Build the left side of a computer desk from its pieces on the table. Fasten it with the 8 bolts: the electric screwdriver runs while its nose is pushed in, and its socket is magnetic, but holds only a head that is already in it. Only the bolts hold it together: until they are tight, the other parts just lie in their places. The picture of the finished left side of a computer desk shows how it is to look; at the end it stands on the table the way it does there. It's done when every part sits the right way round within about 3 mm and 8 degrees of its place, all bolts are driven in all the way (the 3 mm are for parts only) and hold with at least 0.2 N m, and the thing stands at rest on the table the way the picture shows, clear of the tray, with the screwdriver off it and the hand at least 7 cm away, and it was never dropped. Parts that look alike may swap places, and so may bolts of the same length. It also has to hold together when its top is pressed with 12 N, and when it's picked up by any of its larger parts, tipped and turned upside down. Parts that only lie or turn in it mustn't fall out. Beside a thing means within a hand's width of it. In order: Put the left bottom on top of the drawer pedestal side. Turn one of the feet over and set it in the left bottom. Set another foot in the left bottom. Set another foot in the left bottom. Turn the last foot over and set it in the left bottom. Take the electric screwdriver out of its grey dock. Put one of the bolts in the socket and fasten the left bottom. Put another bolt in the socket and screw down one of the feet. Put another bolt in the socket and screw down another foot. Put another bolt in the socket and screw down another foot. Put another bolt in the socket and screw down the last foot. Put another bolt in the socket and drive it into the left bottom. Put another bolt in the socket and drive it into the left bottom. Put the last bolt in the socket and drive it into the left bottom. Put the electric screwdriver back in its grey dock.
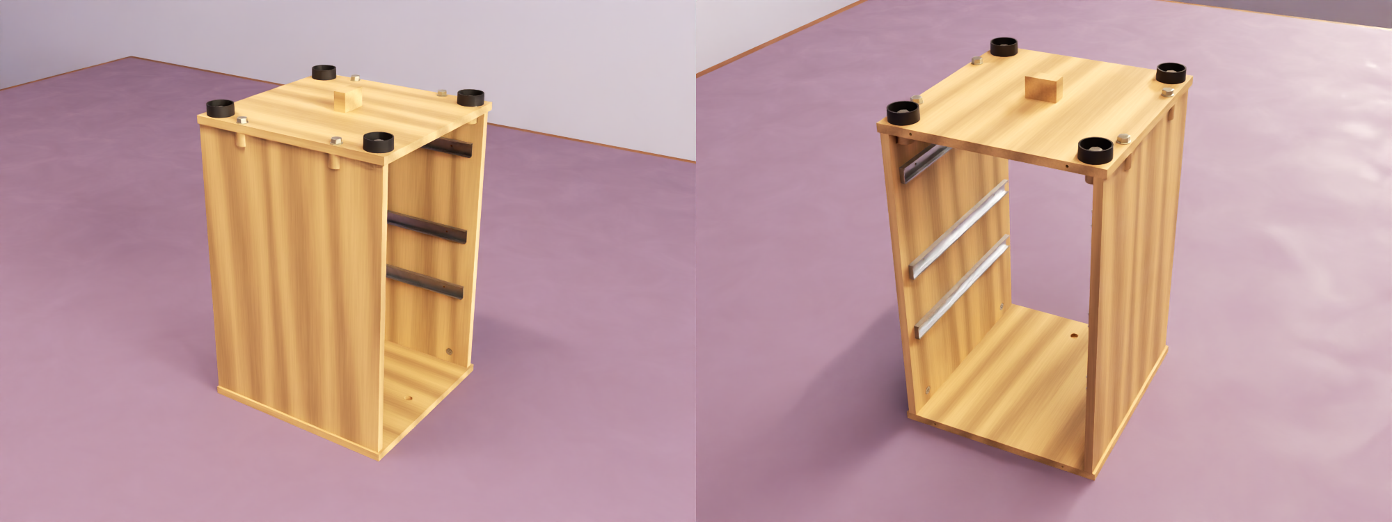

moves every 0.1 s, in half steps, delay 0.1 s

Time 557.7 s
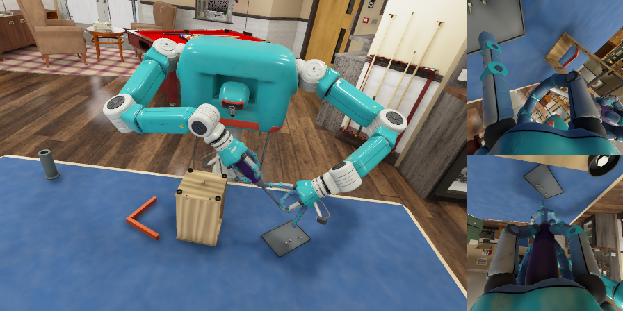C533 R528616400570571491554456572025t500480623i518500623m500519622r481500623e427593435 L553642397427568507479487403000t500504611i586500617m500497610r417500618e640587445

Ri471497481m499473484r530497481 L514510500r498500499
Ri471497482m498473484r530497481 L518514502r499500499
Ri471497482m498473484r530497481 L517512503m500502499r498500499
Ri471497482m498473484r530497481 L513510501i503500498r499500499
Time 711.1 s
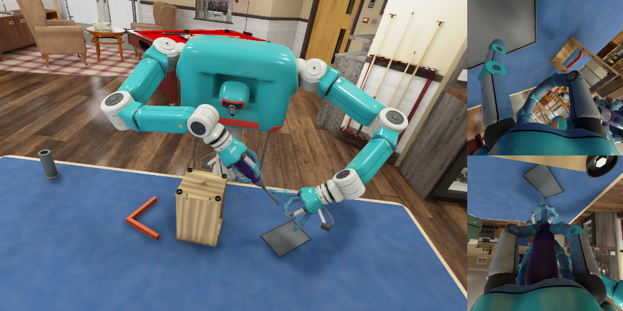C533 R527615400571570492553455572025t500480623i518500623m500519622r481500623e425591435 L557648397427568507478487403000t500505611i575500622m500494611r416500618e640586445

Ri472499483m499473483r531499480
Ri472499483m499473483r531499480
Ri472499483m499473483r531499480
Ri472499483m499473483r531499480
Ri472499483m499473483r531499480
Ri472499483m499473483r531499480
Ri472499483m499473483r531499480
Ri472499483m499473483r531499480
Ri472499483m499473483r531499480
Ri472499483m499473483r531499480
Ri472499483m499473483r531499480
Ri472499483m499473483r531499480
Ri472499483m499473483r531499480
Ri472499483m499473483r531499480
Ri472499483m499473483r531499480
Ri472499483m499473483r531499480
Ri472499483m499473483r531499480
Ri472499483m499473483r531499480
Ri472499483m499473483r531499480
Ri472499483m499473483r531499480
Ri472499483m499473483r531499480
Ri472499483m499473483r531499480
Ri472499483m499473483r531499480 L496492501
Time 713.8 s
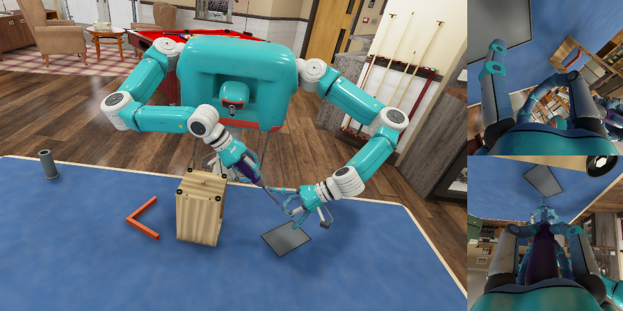C533 R527615400571570492553455572025t500480623i518500623m500519622r481500623e425591435 L555644397427568507478487403000t500505611i575500622m500494611r416500618e640585444

Ri472499483m499473483r531499480 L490484503
Ri472499483m499473483r531499480 L491486501
Ri472499483m499473483r531499480 L494488502
Ri472499483m499473483r531499480 L497492502
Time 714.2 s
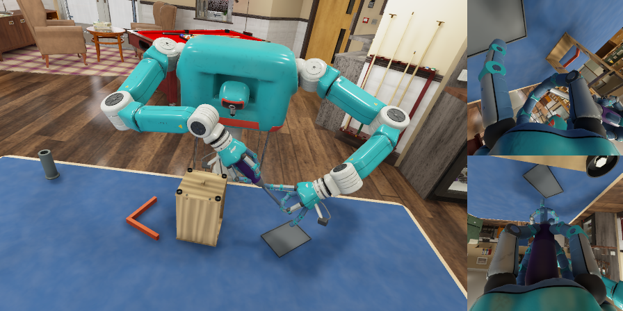C533 R527615400571570492553455572025t500480623i518500623m500519622r481500623e425591435 L553642397427568507478487403000t500505611i575500622m500494611r416500618e640584444

Ri472499483m499473483r531499480
Ri472499483m499473483r531499480
Ri472498483m499473483r531499480
Ri472498483m499473483r531499480
Ri472498484m499473483r531499480
Ri472498484m499473483r531499480
Ri472498483m499473483r531498480
Ri472498483m499473483r531498480
Ri472498483m499473483r531498480
Ri472498483m499473483r531498480
Ri472498483m499473483r531498480
Ri472498483m499473483r531498480
Ri472498483m499473483r531498480
Ri472498483m499473483r531498480
Ri472498483m499473483r531498480
R501496502490490500500i472498483m499473483r531498480
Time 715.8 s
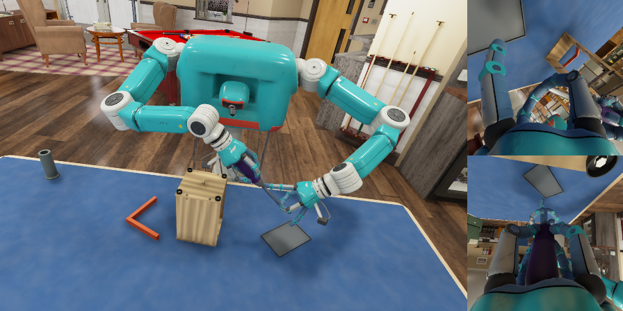C533 R527615400571570492553455572025t500480623i518500623m500519622r481500623e425591435 L553642397427568507478487403000t500505611i575500622m500494611r416500618e640584444

R501496502472474502500i472498483m499473483r531498480
R500496503462462505500i472498483m499473483r531498480
R500494503459458504500i472498483m499473483r531498480 Lt500497498
R501494502467466501500i472498483m499473483r531498480
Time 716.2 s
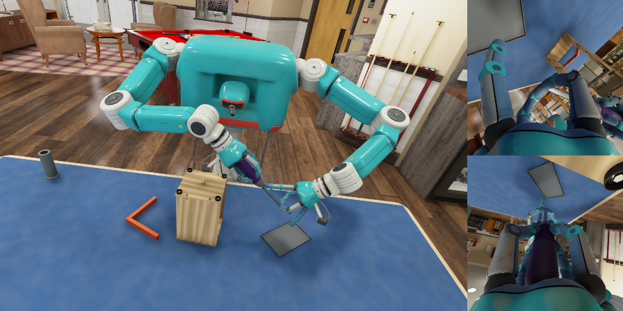C533 R528616400571570492537473589025t500480623i518500623m500519622r481500623e425589434 L553642397427568507478487403000t500505611i575500622m500494611r416500618e640584444

R503494500484484502500i472498483m499473483r531498480
R501494502509508499500i472498483m499473483r531498480
R501494502534534496500i472498483m499473483r531498480
R501496502551552496500i472498483m499473483r531498480
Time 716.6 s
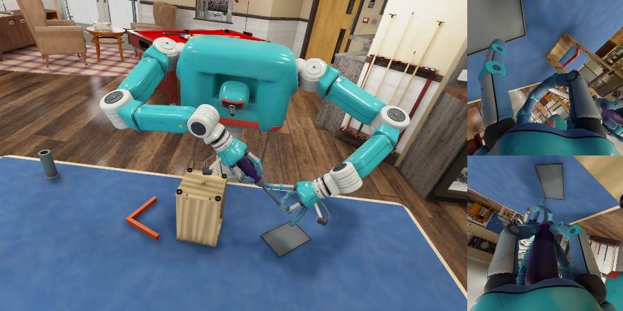C533 R528615400571570492529480594025t500480623i518500623m500519622r481500623e425589434 L553642397427568507478487403000t500505611i575500622m500494611r416500618e640583444

R501496502557558494500i472498483m499473483r531498480
R500496500557558494500i472498483m499473483r531498480 Lt500498498i501500500m500505496r499500499
R498496501557558494500i472498483m499473483r531498480 Li503500499r497500498
R498496501544544496500i472498483m499473483r531498480 Lt500497498i504500498m500506496
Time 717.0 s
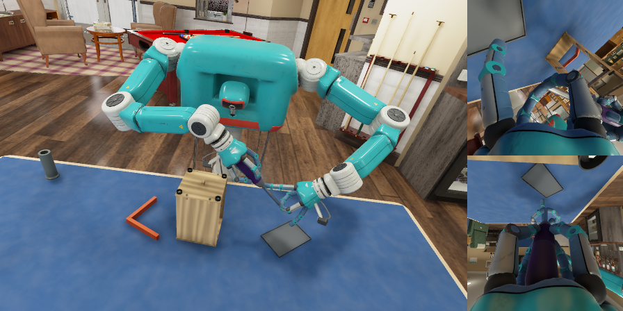C533 R528615399570571492563444553025t500480623i518500623m500519622r481500623e426592435 L553642397427568507478487403000t500505611i576500622m500494611r417500619e640583444

R500496503520522498500i472498483m499473483r531498480 Lt500496497i501500499m500506495r497500498
R500498503490492500500i472498483m499473483r531498480 Lr499500499
R500498503461462503500i472498483m499473483r531498480 Li498500501
R500496503443442506500i472498483m499473483r531498480
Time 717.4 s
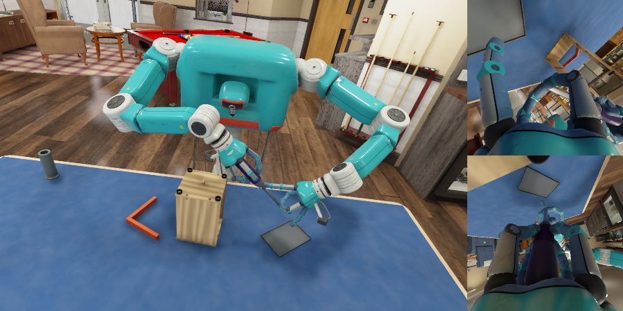C533 R528616400570571491566440545025t500480623i518500623m500519622r481500623e426592435 L553642397427568507478487403000t500505611i578500621m500494611r416500618e640584444

R502494503439438507500i472498483m499473483r531498480 Li498500501r499500499
R501494502439438507500i472498483m499473483r531498480
R501494502440438506500i472498483m499473483r531498480
R501496502453454504500i472498483m499473483r531498480
